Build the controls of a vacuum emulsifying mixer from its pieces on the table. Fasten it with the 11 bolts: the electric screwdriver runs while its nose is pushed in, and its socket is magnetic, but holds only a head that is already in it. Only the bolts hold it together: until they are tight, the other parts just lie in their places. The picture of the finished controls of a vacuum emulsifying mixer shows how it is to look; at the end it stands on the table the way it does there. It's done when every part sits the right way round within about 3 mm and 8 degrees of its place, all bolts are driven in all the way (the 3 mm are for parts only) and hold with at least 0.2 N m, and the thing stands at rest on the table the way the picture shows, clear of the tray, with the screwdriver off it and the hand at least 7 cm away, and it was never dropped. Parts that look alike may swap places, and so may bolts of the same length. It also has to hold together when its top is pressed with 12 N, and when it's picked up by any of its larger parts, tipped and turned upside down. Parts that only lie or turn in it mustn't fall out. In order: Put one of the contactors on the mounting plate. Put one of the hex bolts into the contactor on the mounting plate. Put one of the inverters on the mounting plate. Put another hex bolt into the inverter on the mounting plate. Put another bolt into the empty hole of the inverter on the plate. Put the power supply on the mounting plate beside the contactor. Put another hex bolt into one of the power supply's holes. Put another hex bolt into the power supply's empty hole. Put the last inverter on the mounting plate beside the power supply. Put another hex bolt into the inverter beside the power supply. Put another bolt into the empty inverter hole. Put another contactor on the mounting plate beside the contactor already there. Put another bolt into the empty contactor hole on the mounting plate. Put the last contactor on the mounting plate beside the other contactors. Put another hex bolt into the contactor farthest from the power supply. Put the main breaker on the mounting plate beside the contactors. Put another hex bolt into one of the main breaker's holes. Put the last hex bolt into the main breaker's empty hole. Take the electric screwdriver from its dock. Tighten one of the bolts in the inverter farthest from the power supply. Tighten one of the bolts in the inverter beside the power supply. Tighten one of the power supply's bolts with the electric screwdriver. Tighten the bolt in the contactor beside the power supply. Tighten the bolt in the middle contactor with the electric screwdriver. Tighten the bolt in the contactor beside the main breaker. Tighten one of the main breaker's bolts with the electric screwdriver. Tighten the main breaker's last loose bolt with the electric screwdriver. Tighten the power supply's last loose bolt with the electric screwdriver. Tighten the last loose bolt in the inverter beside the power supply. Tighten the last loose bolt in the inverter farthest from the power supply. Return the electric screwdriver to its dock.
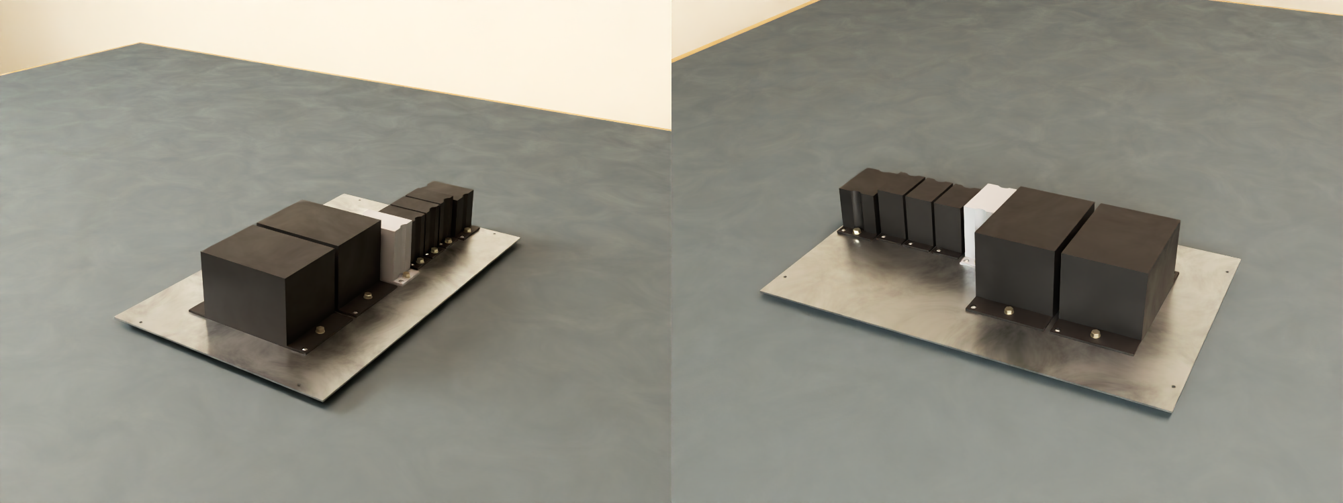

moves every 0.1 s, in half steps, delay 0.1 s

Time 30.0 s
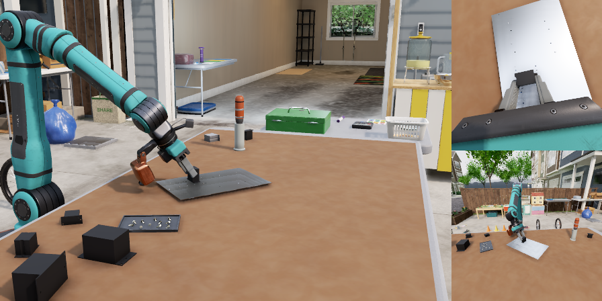C514 R472611607548584527549500413034

R498504501
R498502501
hold
R499502503500500500500
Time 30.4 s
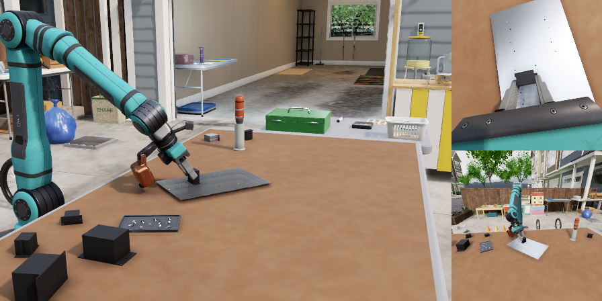C514 R472612607548583527549500413034

hold
hold
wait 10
R499502503500500500515
R499502503500500500509
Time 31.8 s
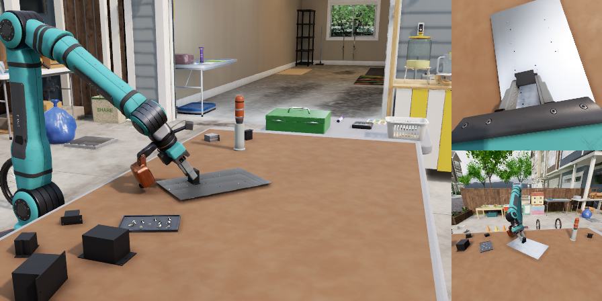C514 R472612607549583527549500413036

hold
hold
hold
hold
